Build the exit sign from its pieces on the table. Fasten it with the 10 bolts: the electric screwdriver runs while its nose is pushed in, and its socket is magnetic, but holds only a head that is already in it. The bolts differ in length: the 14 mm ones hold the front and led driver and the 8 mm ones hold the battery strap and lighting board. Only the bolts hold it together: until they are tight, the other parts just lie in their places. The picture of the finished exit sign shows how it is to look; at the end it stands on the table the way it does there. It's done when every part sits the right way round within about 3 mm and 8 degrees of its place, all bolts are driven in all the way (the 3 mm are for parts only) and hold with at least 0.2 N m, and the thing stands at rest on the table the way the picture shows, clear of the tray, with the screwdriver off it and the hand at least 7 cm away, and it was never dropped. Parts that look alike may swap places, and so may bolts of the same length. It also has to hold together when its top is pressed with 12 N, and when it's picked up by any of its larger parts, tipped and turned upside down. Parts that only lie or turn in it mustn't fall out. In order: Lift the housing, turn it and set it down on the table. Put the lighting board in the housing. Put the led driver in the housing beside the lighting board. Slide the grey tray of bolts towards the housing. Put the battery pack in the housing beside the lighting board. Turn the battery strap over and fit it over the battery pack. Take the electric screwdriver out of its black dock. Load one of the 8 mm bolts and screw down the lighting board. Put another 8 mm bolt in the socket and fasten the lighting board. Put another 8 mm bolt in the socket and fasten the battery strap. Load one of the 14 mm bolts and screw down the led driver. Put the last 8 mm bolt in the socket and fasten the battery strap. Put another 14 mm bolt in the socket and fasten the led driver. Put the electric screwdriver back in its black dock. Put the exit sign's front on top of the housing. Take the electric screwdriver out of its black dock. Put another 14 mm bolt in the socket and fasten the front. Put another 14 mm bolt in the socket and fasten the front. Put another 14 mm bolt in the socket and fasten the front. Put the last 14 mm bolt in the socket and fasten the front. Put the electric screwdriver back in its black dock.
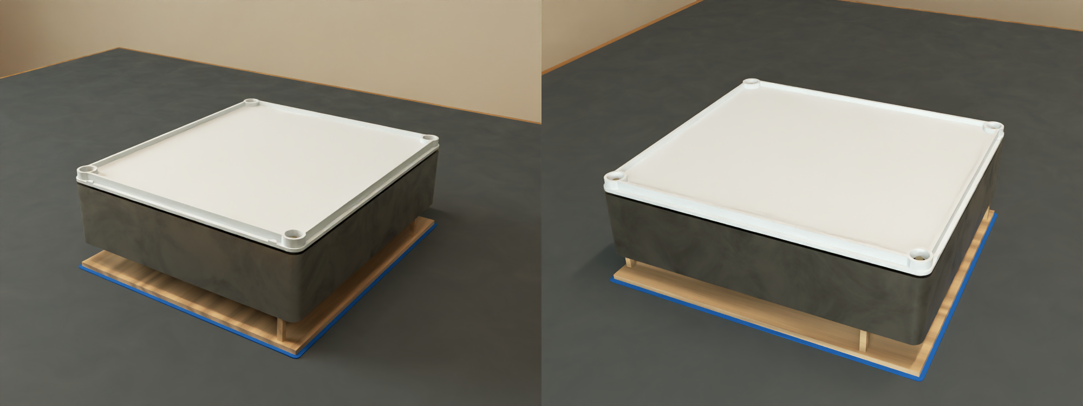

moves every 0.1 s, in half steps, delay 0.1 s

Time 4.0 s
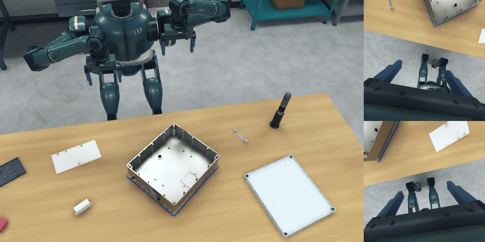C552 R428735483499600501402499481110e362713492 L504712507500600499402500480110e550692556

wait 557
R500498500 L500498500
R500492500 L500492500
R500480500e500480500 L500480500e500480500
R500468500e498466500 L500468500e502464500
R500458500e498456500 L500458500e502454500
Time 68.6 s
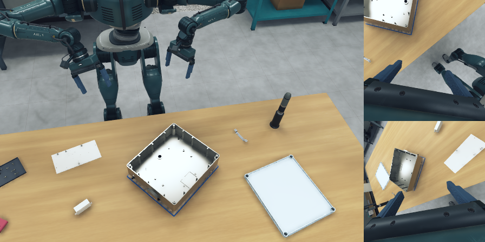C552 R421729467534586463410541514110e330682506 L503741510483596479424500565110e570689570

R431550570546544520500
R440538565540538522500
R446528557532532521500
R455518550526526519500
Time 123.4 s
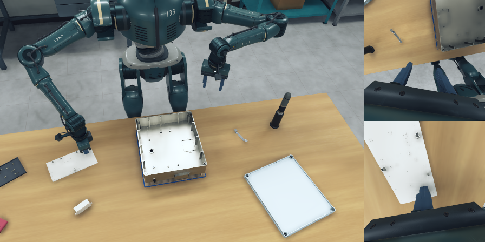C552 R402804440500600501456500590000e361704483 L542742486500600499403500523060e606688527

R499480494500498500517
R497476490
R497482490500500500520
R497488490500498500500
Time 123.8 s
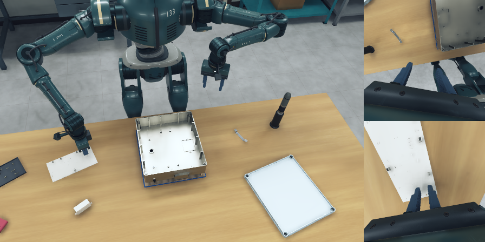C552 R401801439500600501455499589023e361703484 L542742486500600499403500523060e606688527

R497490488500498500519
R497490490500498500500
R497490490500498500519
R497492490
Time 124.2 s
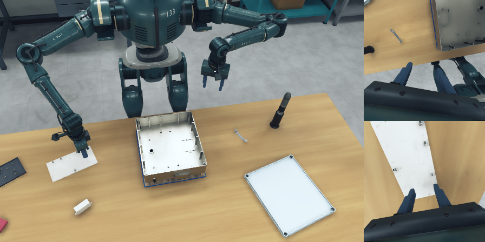C552 R401799437500600501454499589047e361702484 L542742486500600499403500523060e606688527

R497492490500498500520
R499490488
R497490488500498500520
R497490490
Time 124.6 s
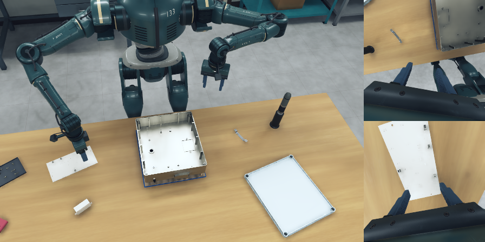C552 R400797434500600501453499588075e361702483 L542742486500600499403500523060e606688527

R497492492500498500518
R497492492
R495492491500498500512
R497492492
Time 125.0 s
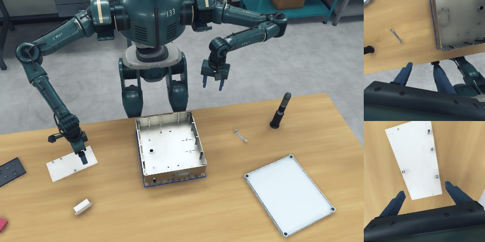C552 R399794432500600501451499587106e361701483 L542742486500600499403500523060e606688527

R497494494
hold
hold
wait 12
R500504500
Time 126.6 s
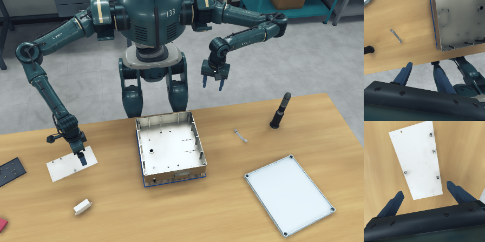C552 R399793431500600501451499587110e361701483 L542742486500600499403500523060e606688527

R500514498
R502526498
R502534500
R500536500
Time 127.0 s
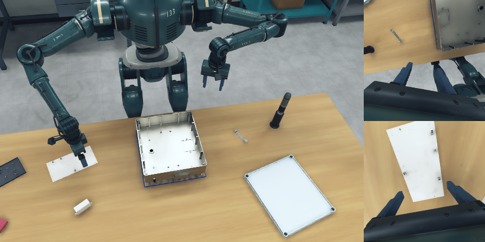C552 R399797431500600501451499587110e362702482 L542742486500600499403500523060e606688527

R500528500
R498518500
Re504496496
hold
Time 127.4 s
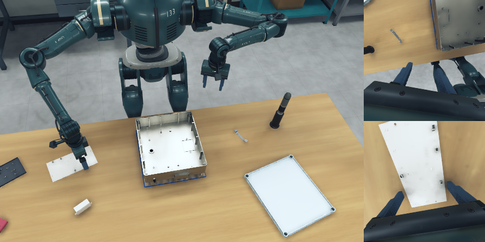C552 R399803431500600501451499587110e364705481 L542742486500600499403500523060e606688527

hold
hold
hold
R500500500
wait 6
R500504500
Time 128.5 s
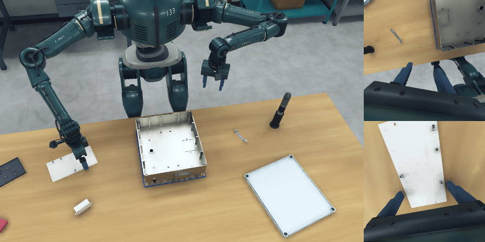C552 R399803431500600501451499587110e364704480 L542742486500600499403500523060e606687527

R500512500
R500514500500498500460
R500508498500498500460
R500502498500500500460
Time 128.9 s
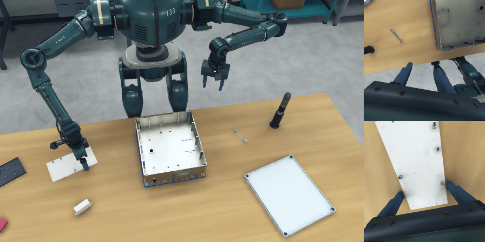C552 R399805431500600501450499587105e365705480 L542742486500600499403500523060e606687527

R498502500500500500490
R498502502500500500490
R498502502500500500490
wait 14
R500500500
R500486500
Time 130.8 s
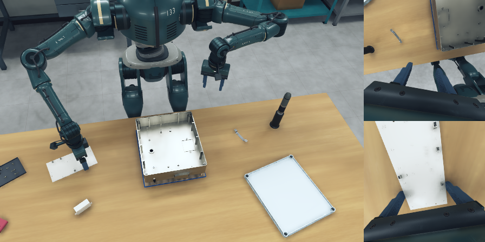C552 R399805431500600501450499587103e365705480 L542742486500600499403500523060e606687527

R502466502
R514442503500496500500
R528426507500490500500
R545424508500482500500
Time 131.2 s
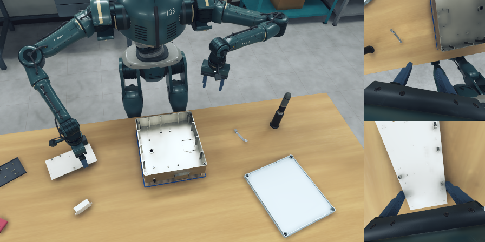C552 R399800431500600501450499587103e363702481 L542742486500600499403500523060e606687527

R565430512500474500500
R577436517500470500500e514478481
R581436518500470500500 Le502506502
R583440520502468500500e525482470
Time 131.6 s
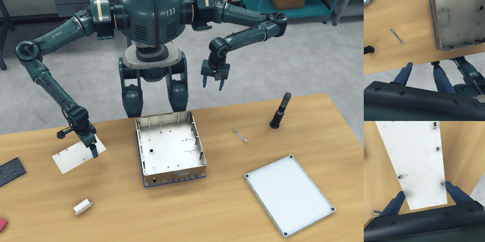C552 R412783434500600501435500576103e363697481 L542742486500600499403500523060e606687527

R585448520502468500500
R592456521500466500500
R598468525500464500500
R600480523500462500500e561494451
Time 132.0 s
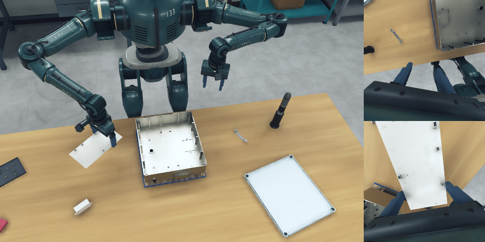C552 R430772438500600501419499559103e369694474 L542742486500600499403500523060e606688527

R600490521500462500500
R600496523500462500500
R602498526500462498500
R602502524500462498500
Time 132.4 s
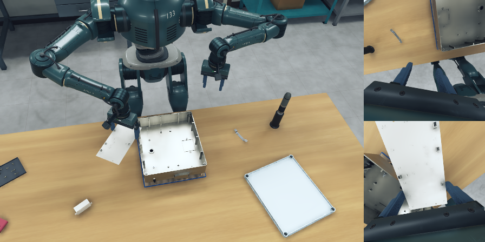C552 R452769442499600501406499534103e383694463 L542742486500600499403500523060e606689527

R602502522500462498500e589502468
R600502521500462500500
R600502521500464500500
R594516523500466498500
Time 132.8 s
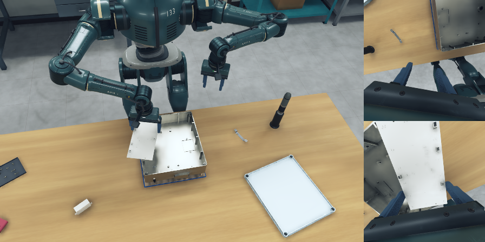C552 R471769447499600501401499510103e402695456 L542741486500600499403500523060e606687527

R586528520498468498500
R565548518498476500500e566526498
R541562514500484500500
R521568508500492498500
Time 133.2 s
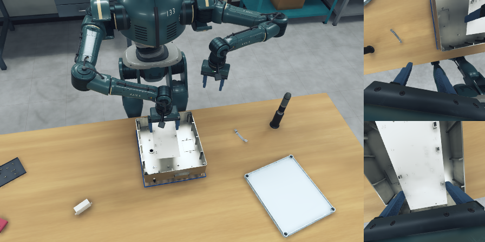C552 R490773451499600501401499485103e420700455 L542742486500600499403500523060e606688527

R508566503500496498500
R502556500
R500542500
R500524500
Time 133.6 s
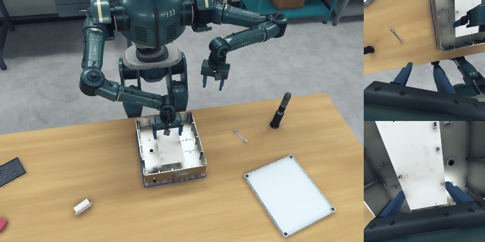C552 R494787452499600501402500480103e424708456 L542742486500600499403500523060e606688527

hold
hold
hold
hold
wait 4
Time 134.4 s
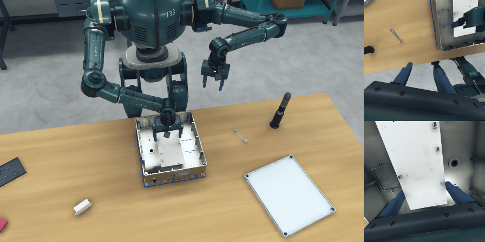C552 R494791452500600501402500480103e425710456 L542742486500600499403500523060e606688527

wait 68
R500504500
R500508500500498500500e504498500
R498510500
R500508500498498500500
R500510500
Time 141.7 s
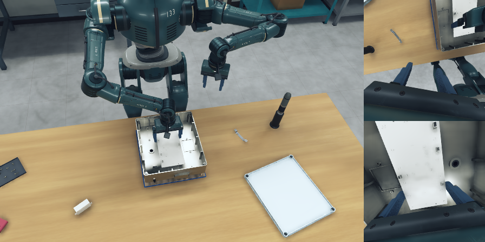C552 R494793452500600501402500479103e425710456 L542742486500600499403500523060e606688527

R500510500
hold
R500500500
hold
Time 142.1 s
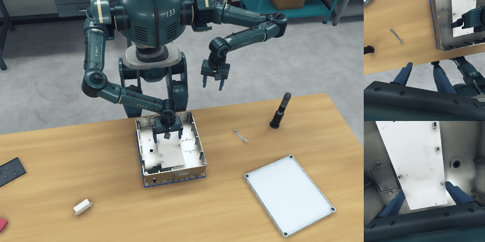C552 R494794452499600500402499478103e425710457 L542742486500600499403500523060e606688527

hold
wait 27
R498500502
hold
hold
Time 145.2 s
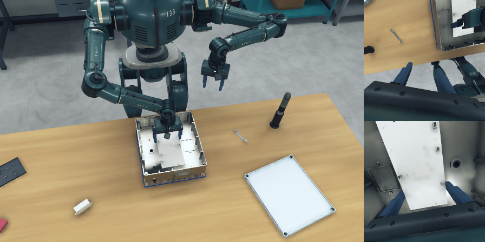C552 R494794452500600500402500478103e425710457 L542742486500600499403500523060e606688527

hold
hold
hold
hold
hold
hold
hold
hold
hold
hold
hold
hold
hold
hold
hold
hold
hold
hold
hold
hold
hold
hold
hold
hold
hold
hold
hold
R502500502
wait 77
R500500500500500500514
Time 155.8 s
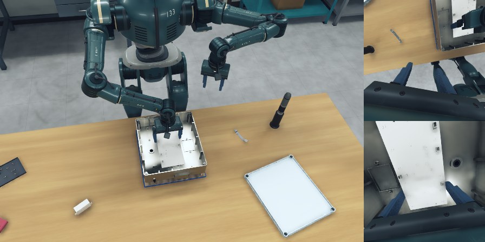C552 R494794453500600500402500478103e425710457 L542742486500600499403500523060e606688527

R500500500500500500505
hold
hold
R500498500
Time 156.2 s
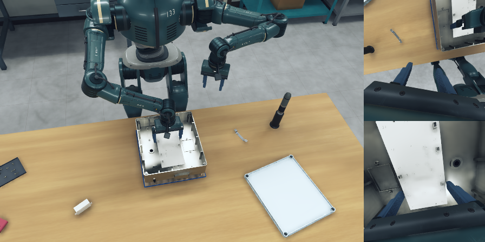C552 R494794453499600500402500478108e425710457 L542742486500600499403500523060e606688527

R500486498
R500470498
R498448498
R496432500500500500497
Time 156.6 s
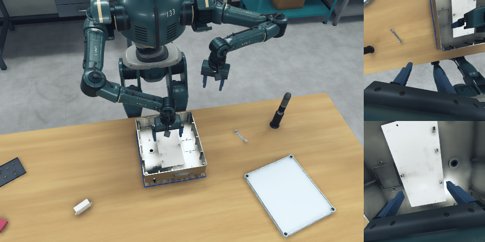C552 R494790453500600500402500478108e425709456 L542742486500600499403500523060e606688527

R496418502500500500507
R489414505502498502490e483448492
R473422508502494502486
R459438510500490500476
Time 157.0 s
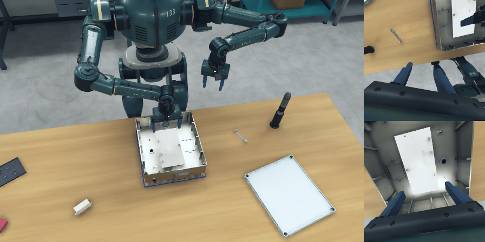C552 R493775453499600500402499478102e421700455 L542742486500600499403500523060e606688527

R449458509500490500500
R443468509502488500481
R437468512502486500500
R428464515500486502491
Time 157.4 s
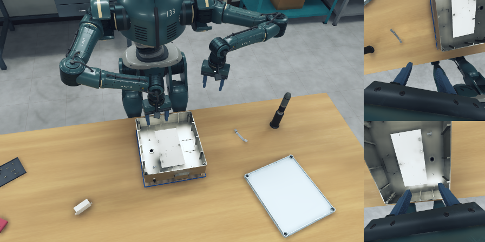C552 R481763455500600501405500469065e410694455 L542742486500600499403500523060e606688527

R420462517500484502500e422470521
R416460516500482500500
R412460516502482500500
R412460518502482502500
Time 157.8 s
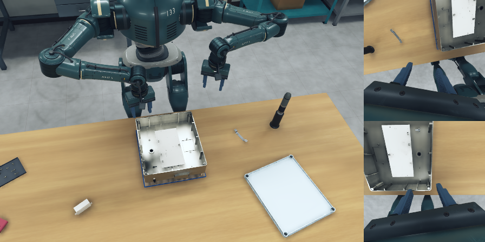C552 R464755459500600500409500458060e393688459 L542742486500600499403500523060e606687527

R414460518500482502500
R416460518500484502500
R422462517502484502500
R434468516502486500500
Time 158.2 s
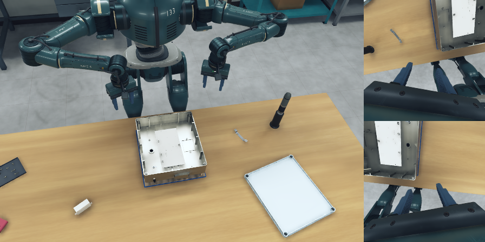C552 R446746463499600500415499447060e374685470 L542742486500600499403500523060e606687527

R453478510500490500500
R469486505500494502500
R486494501
R496498500
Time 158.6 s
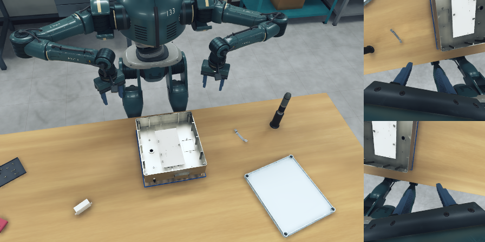C552 R437742465499600500419499441060e364684479 L542742486500600499403500523060e606687527

hold
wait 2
B500499503
B498495513
B496488529
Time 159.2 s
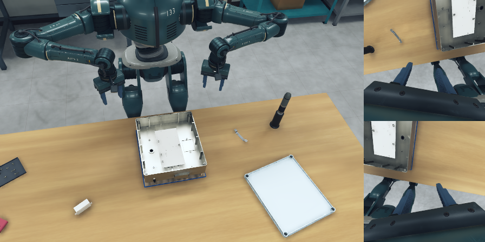C552 R437742464499600500419499441060e364684479 L542742486500600499403500523060e606687528

B494481545
B493476557
B492472566
B491471570
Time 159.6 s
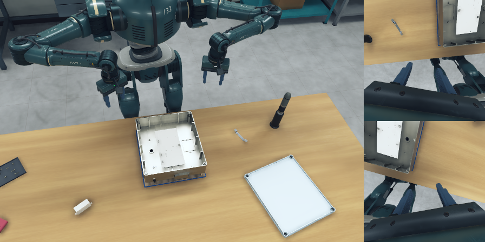C552 R441742461498600500427499432060e366684467 L543742495500600499401500511060e601687544

B491471571
B492472567
B493475560
B494480548
